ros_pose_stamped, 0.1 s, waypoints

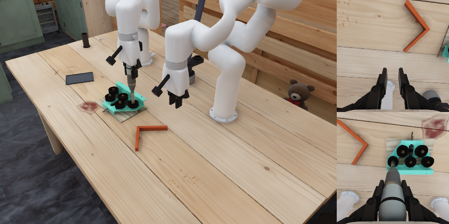R 362 50 213, 1 0 -100, 10 -100 0, 36. L 329 305 190, -1 0 -100, 9 -100 0, 24. Camera 890 962 810, -49 -61 -62, -78 62 0
right_pose: {position: {x: 0.3625, y: 0.0505, z: 0.2131}, orientation: {x: 0.999, y: 0.048, z: 0.003, w: 0.000}}
right_gripper: {position: 0.0359}
left_pose: {position: {x: 0.3287, y: 0.3052, z: 0.1900}, orientation: {x: 0.999, y: 0.045, z: -0.003, w: 0.001}}
left_gripper: {position: 0.0245}

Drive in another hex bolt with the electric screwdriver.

right_pose: {position: {x: 0.3619, y: 0.0485, z: 0.2076}, orientation: {x: 0.999, y: 0.047, z: 0.002, w: -0.006}}
right_gripper: {position: 0.0002}
left_pose: {position: {x: 0.3295, y: 0.3053, z: 0.1902}, orientation: {x: 0.999, y: 0.046, z: 0.001, w: -0.006}}
